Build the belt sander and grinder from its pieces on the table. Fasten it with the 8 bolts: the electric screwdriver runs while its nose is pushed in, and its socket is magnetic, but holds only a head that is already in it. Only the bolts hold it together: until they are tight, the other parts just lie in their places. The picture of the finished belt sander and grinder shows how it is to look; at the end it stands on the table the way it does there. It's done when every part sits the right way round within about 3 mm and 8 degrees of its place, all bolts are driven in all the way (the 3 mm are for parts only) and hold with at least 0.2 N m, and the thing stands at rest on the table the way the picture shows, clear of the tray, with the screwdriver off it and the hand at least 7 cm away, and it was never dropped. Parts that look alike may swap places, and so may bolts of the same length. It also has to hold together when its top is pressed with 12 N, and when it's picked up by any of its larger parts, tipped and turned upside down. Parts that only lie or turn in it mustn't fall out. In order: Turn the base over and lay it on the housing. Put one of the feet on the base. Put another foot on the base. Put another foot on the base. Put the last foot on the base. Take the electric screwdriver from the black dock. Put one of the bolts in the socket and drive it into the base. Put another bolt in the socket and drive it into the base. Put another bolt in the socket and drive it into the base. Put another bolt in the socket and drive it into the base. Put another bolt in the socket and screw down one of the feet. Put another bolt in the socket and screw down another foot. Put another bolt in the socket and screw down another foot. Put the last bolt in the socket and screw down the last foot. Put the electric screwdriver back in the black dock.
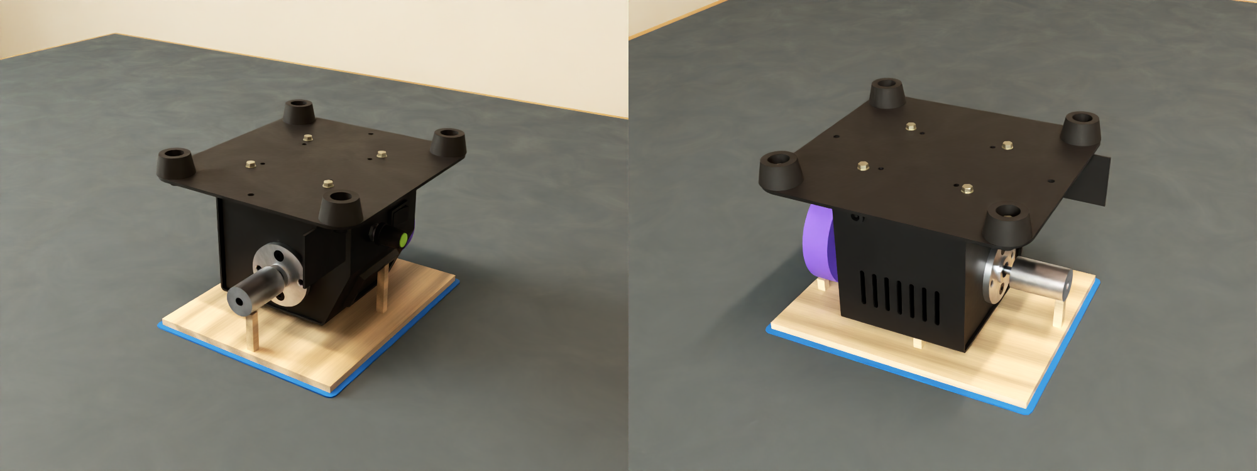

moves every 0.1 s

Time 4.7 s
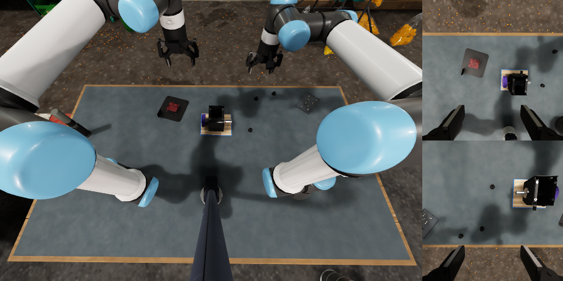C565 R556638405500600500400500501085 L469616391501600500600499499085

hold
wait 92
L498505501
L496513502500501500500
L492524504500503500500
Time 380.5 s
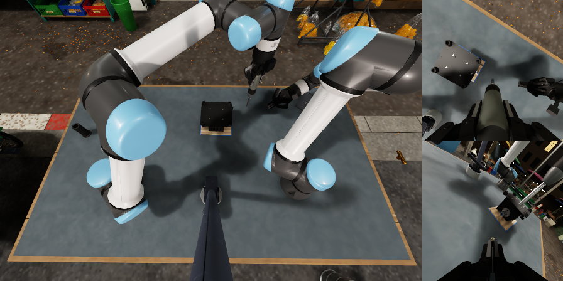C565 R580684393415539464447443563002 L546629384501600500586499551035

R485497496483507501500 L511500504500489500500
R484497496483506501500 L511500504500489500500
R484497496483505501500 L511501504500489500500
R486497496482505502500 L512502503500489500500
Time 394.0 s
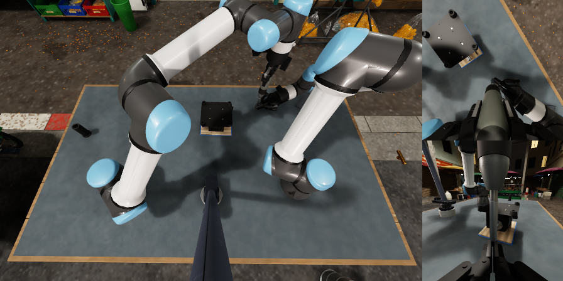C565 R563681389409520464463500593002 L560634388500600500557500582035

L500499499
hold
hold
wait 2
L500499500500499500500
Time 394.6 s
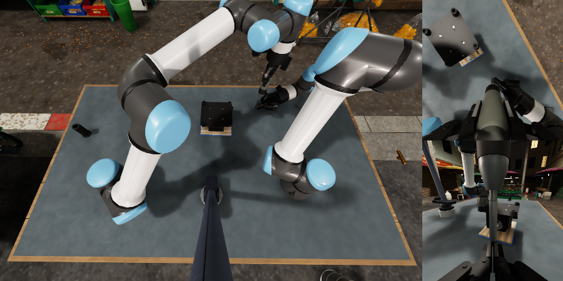C565 R563681389409520464463500593002 L560634388500600500554500584035

hold
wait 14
L501498500
hold
hold
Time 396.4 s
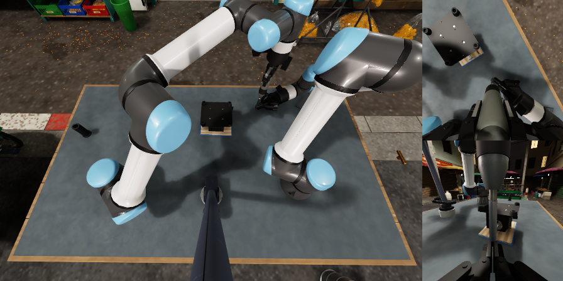C565 R563681389409520464463500593002 L560634388500600500554500584035

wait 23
L500498500
hold
hold
hold
hold
hold
hold
hold
hold
hold
hold
hold
hold
hold
hold
hold
hold
hold
hold
L499498500
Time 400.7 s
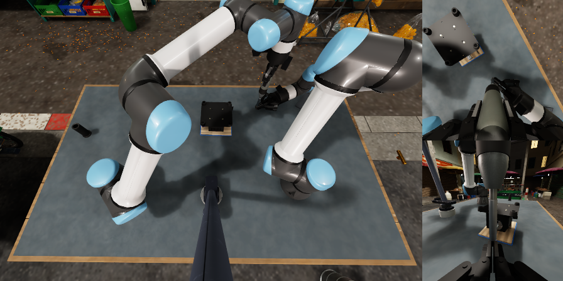C565 R563681389409520464463500593002 L560634388500600500554500584035

hold
hold
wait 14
L501499500
L501500500
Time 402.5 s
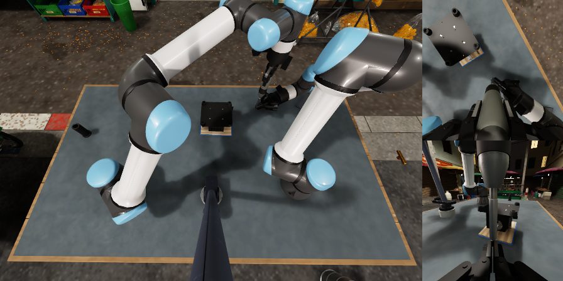C565 R563681389409520464463500593002 L560633388500600500553500584035

L500502500
L500502500
L501501499
L502500500
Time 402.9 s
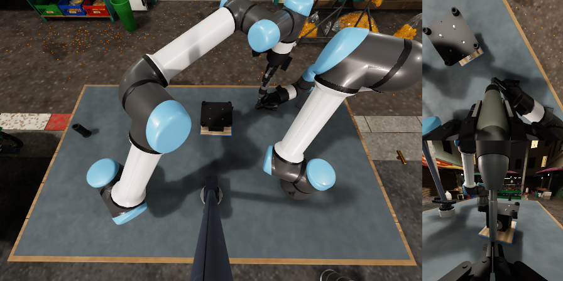C565 R563681389409520464463500593002 L560634388500600500553500585035

L501500501
L499500502
L498500502
L498500501
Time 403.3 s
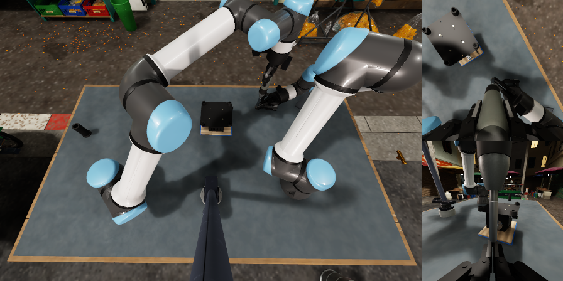C565 R563681389409520464464500593002 L560634389500600500554500584035

L498499499
L499499497
L500499496
L502500497
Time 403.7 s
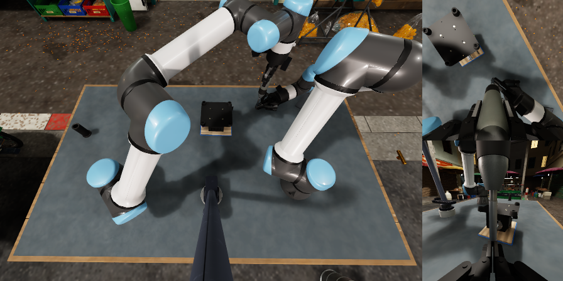C565 R563681389409520464463500593002 L560634388500600501553500584035

L503500499
L503500501
L502500503
L500500503
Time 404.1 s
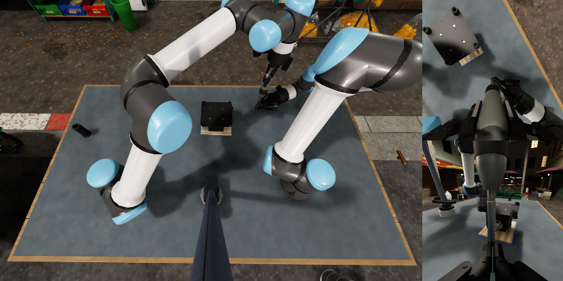C565 R563681389409520464463500593002 L561634388499600500554500584035

L498500501
hold
L500500499500501500500
L501500499500514500500
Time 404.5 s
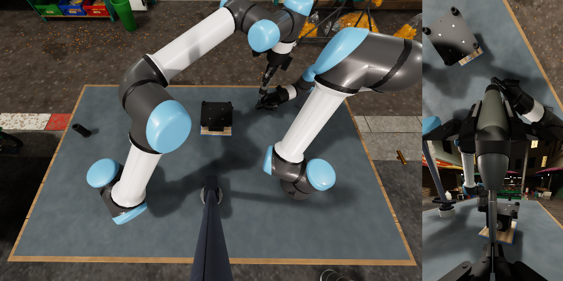C565 R563681389409520464464500593002 L561634388500600500554500584035

R500500500 L501500499500533500500
L501500499500543500500
L500500500500546500500
L500499500500546500500
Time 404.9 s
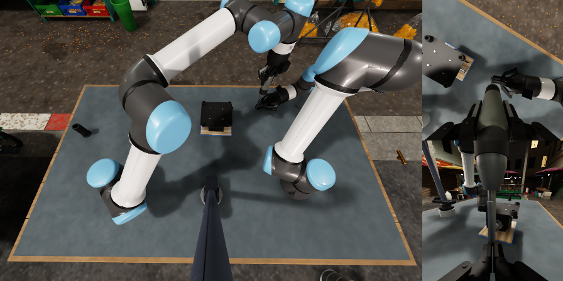C565 R563681389409520464463500593002 L561634388500600501591500541035

L500499500500546500500
L500499500500546500500
L499499500500546500500
L499499500500546500500
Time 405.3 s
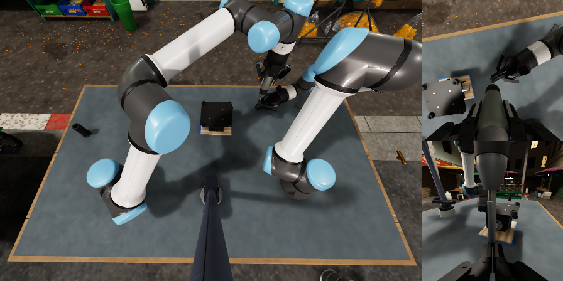C565 R563681389409520464464500593002 L561634388501600501598499481035

L499499500500546500500
L499499501500546500500
L499499501500545500500
L500499501500532500500
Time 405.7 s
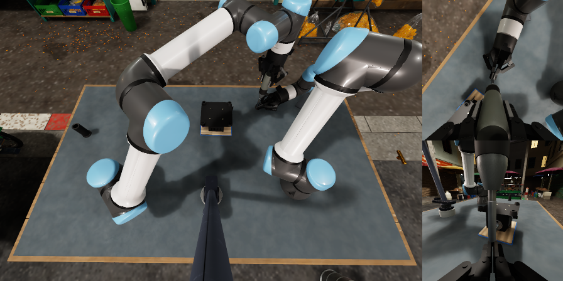C565 R563681389409520464464500593002 L560634388501600500556499417035

L500498501500514500500
hold
hold
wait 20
L500498499
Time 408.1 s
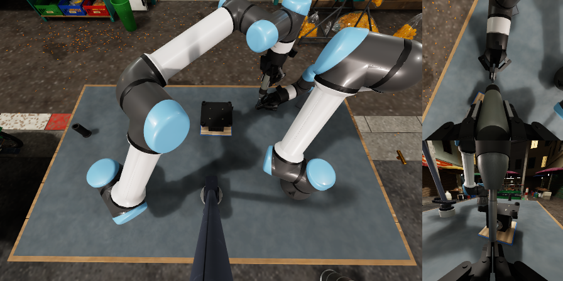C565 R563681389409520464463500593002 L560634388502600500546500411035

hold
hold
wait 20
L500498500
hold
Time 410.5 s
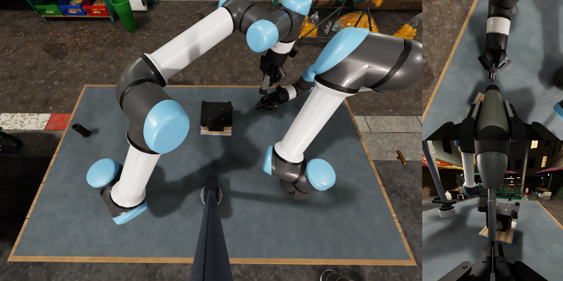C565 R563681389409520464463500593002 L560634388502600500546500411035

hold
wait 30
L498499499
L497500499
R500499500 L498502499
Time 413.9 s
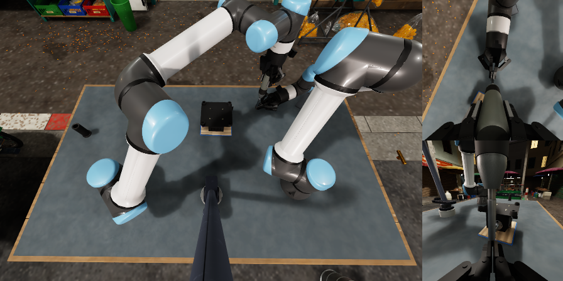C565 R563681389409520464464500593002 L560634388502600500546500411035

L499502499
L499501498
hold
L501502499
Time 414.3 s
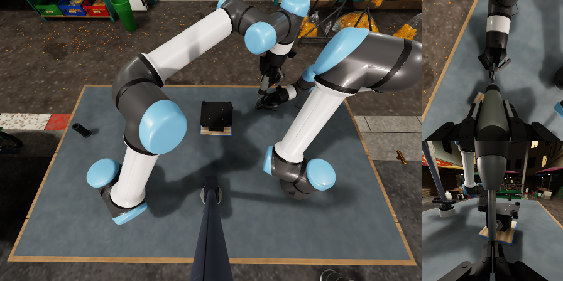C565 R562681389409521464463500593002 L559634387502600501546500411035

L502502501
L501502502
L500501503
L499501502
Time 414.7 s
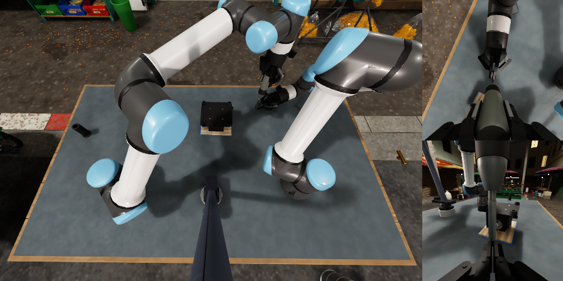C565 R563681389409521464464500593002 L560634388501600500546499411035

L498501501
L497501499
L498501498
L500501497
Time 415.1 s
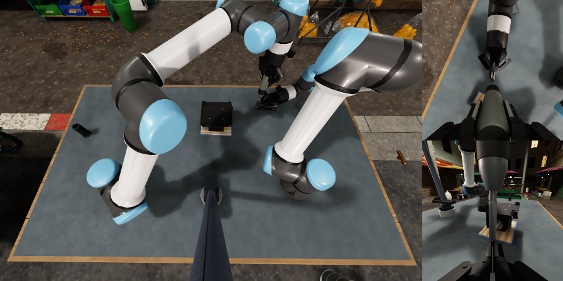C565 R562681389409521464463500593002 L559634388502600500546499411035

L502501497
L503501499
L503502501
L501501502
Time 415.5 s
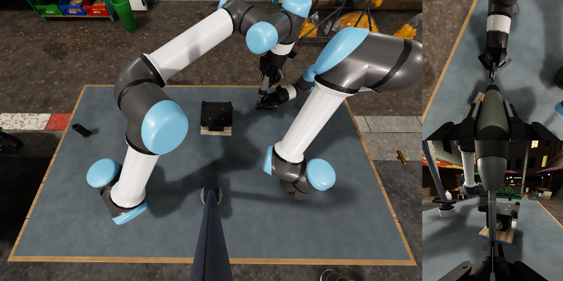C565 R563681389409521464463500593002 L560634388501600501546500411035

R500499500 L500500502
L500500501
L500501500500492499500
L500501500500475499500
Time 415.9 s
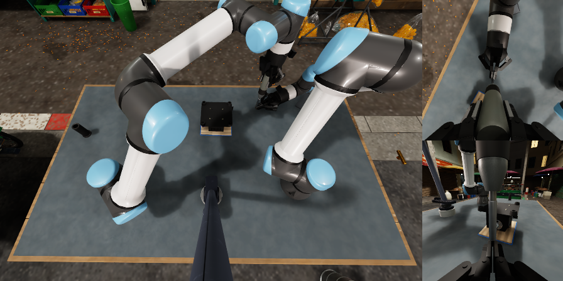C565 R563681389409521464463500593002 L560634388501600500550500413035

L500501501500460499500
L501500501500455500500
L501500500500453500500
L501501500501453500500
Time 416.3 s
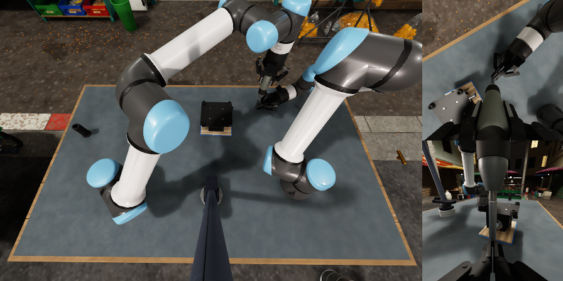C565 R563681389409521464463500593002 L560634388501600500588500452035

L500500500501453499500
L500501501500454499500
L501500501500454500500
L501501501500454500500
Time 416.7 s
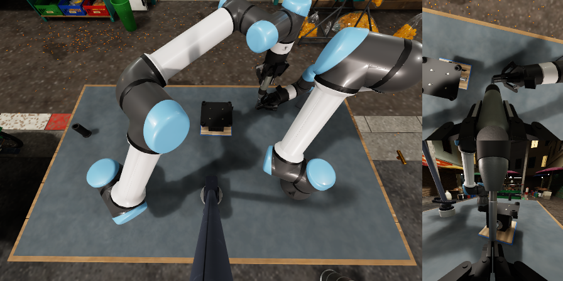C565 R563681389409521464463500593001 L560634388500600500596500529035

L501500500501454500500
L500501501501454499500
L500501501501461499500
L501499501500479499500
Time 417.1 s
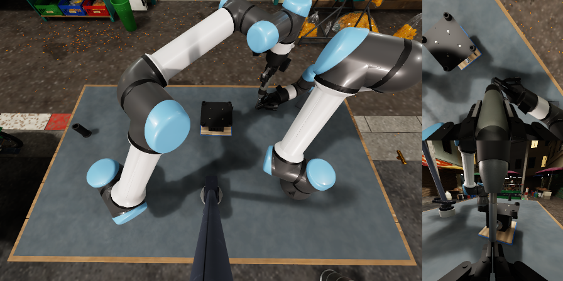C565 R563681389409520464464500593002 L560635388500600500558500581035

L501498500
hold
L500499500501500500500
L501499500
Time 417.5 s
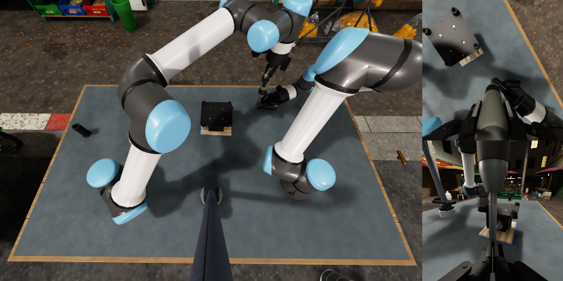C565 R563681389409520464464500593002 L560635388500600500554500584035

hold
hold
hold
hold
hold
hold
hold
hold
hold
hold
hold
hold
hold
hold
hold
hold
hold
L500498500
L500497500
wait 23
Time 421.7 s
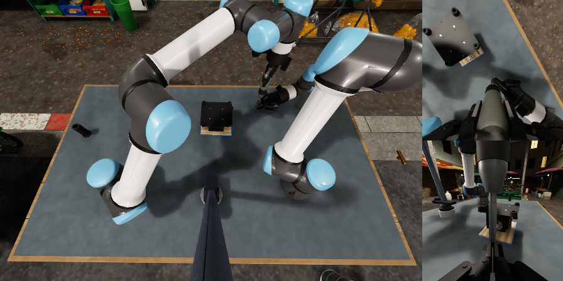C565 R563681389409520464464500593002 L560634388499600500554500584035

R500501500500500499514 L500499501
R500501500500500499503
R502500500
R509499502 L500499499
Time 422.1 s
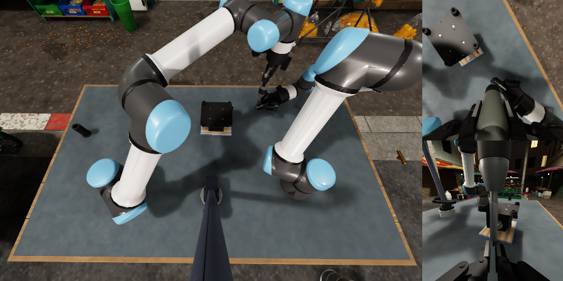C565 R563681389409521464464500593008 L560634388500600500554500584035

R516498505502499500500 L498498499
R522499508508497500500 L492495500500501500500
R523500509513495500500 L487493501500504500500
R520501507516494500500 L485494501500508500500
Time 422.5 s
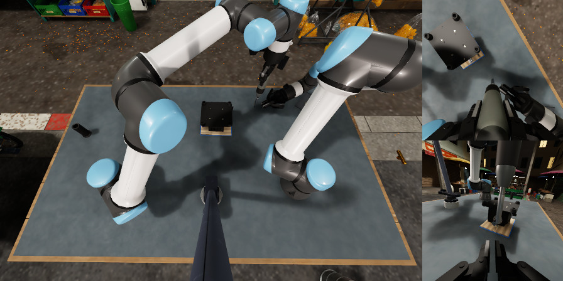C565 R573681392411526463459488590008 L556633388500600500557500582035

R516502506518494500500 L486496501500511500500
R514503504518494500500 L487496502500514500500
R515504503518494500500 L487496502500515500500
R515504503518493500500 L487497501500515500500
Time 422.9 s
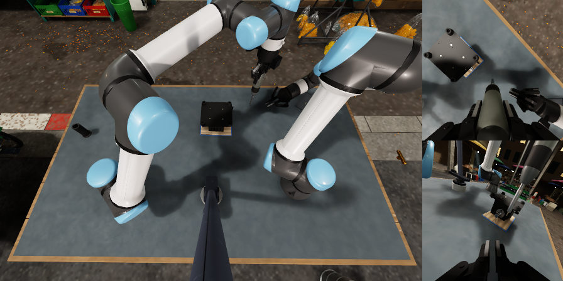C565 R579682394414535464452464580008 L550632389500600501573499568035

R515503504518493500500 L488497500500515500500
R515503504517493500500 L489497500500516500500
R514503503517493500500 L488497500500516500500
R514503503517492499500 L487498500500515501500
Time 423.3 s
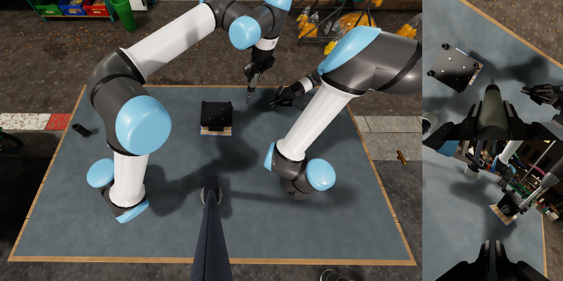C565 R586683396417544465444445562008 L545631389501600501587499549035

R515503503517492499500 L487497500500515501500
R515504504517491499500 L488497500500515500500
R515504504516491499500 L488496501500515500500
R515503503516490499500 L488497501500515500500
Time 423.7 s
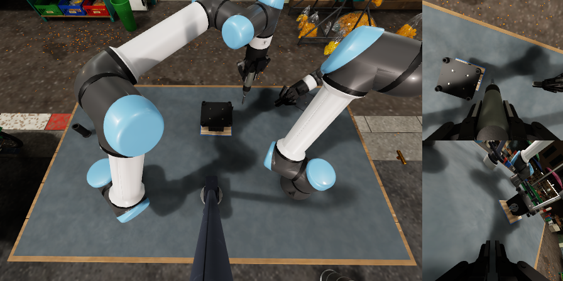C565 R592685397422554467437433539008 L540630390501600501596499528035

R515503503516490499500 L488498501500515500500
R515503504516490499500 L488497501500516500500
R515503504515490499500 L488497501500516500500
R515503505516489499500 L488497502500515500500
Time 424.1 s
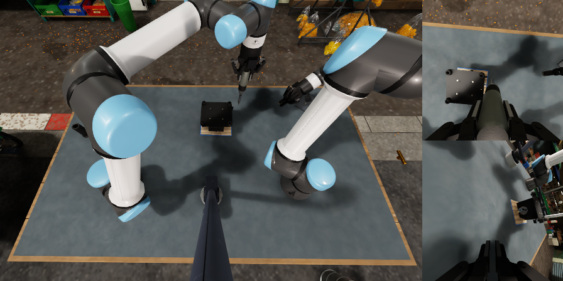C565 R599686399428562469432427512008 L535630390501600501600499504035

R515503504516488499500 L488497502500515500500
R514502503515488499500 L488498501500515501500
R515502503514488498500 L488497500500515501500
R515503504514488498500 L489497500500515500500
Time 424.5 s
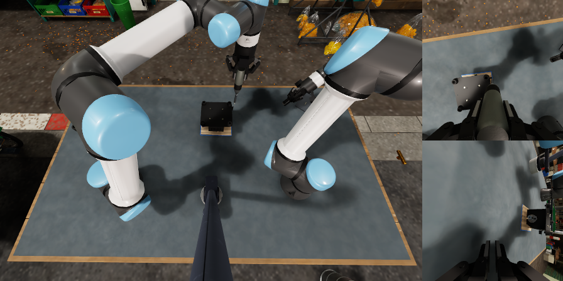C565 R605687400433569471432428486008 L530629390501600501599499484035

R515504504514488498500 L488498501500516500500
R514504503513487498500 L487498501500515500500
R514503503513487498500 L487498501500515500500
R514503504513487498500 L488498501500515500500
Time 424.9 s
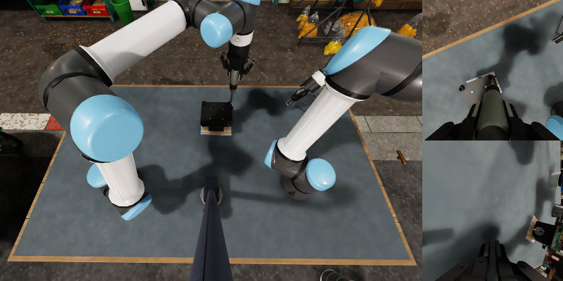C565 R611689402440576474436435459008 L525629391501600501592499462035

R514504504513486498500 L488497501500515500500
R514504504512485497500 L488497502500515500500
R514503504512486497500 L488498502500515501500
R516503504512486497500 L488498501500516501500
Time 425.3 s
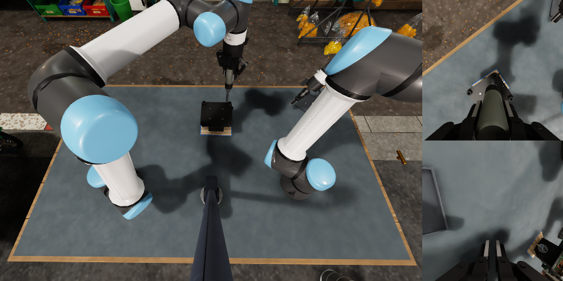C565 R617690404448582477445447435008 L519629392501600501581499441035

R516503503511485497500 L488498500500515500500
R516504503511485497500 L487498500500515500500
R516504504511485497500 L485496500500515500500
R516503504510485497500 L482496500500515500500
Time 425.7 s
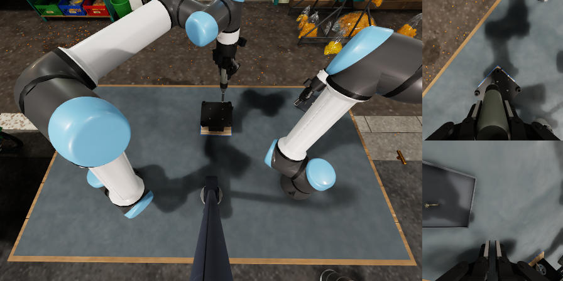C565 R625692405457588481463463415008 L513628392502600501563499422035

R515502504510484497500 L479497500500515500500
R515502504510484496500 L473497501500513500500
R515502504509484496500 L469497503500509501500
R515502504508484496500 L467497504500506501500
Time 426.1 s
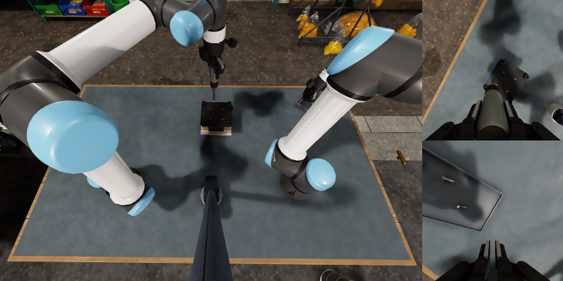C565 R632693407466593484484477404008 L501627392502600500549500413035

R515503504508484496500 L469499503500504500500
R515503504508483496500 L472500502
R515503503508483496500 L478502502
R515503503507483495500 L488504501500500501500
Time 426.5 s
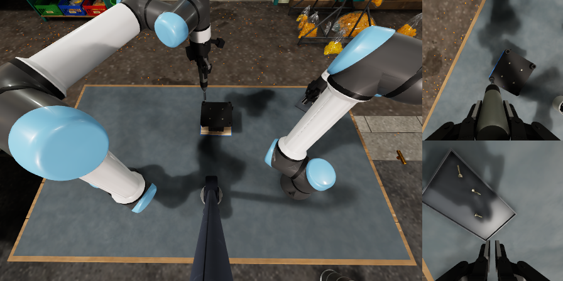C565 R639694409475596487508489401008 L490628394502600501546500411035

R514504504506483495500 L495505501
R515504504506483495500 L498502500
R515505504506483495500
R515504504506483495500
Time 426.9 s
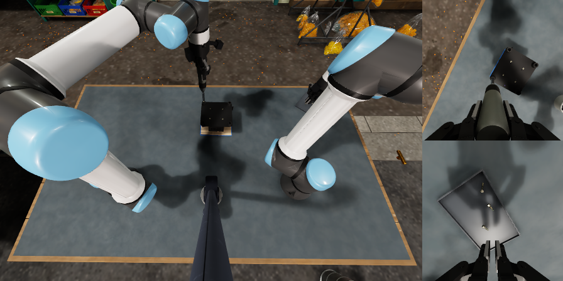C565 R644696410483598490530496405008 L489629394502600501546500411035

R515504505505483495500
R515503505505483494500
R515503504505482494500
R515502503505482495500
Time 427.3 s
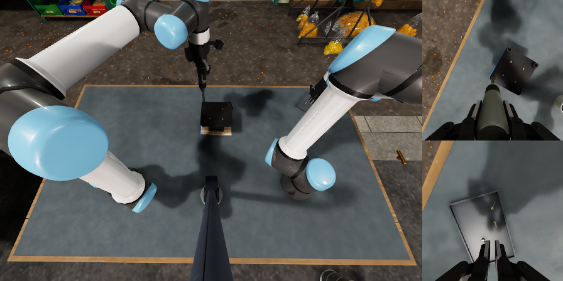C565 R652698412494600495557499418008 L489629394501600501546500411035

R514502502504484495500
R512502502504487496500
R509501502503491497500
R504501501501495498500
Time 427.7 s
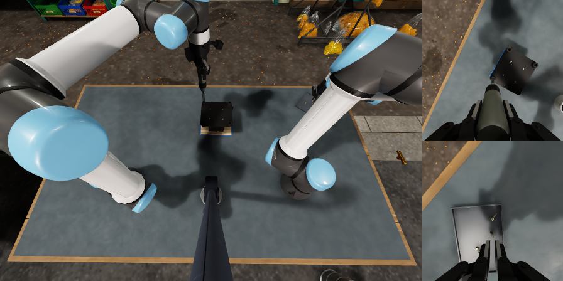C565 R656698413499600500570500429008 L489629394501600501546500411035

R501500500
hold
hold
hold
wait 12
